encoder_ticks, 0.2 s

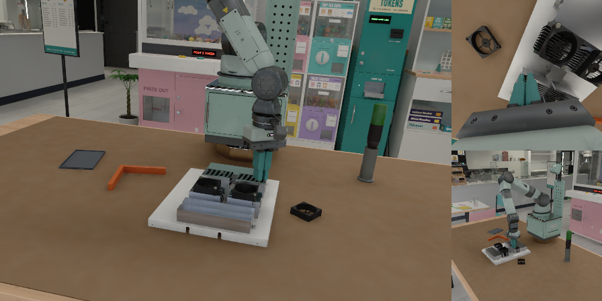R joints 17 56 43 122 -74 36 -134, 377 94 84, 0 1 -100, 59 -81 0, 6. Camera 1210 152 428, -93 -17 -33, -20 98 7
2242,2683,2541,3434,1202,2453,518,6

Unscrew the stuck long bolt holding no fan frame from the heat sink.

2241,2685,2539,3431,1204,2458,520,20
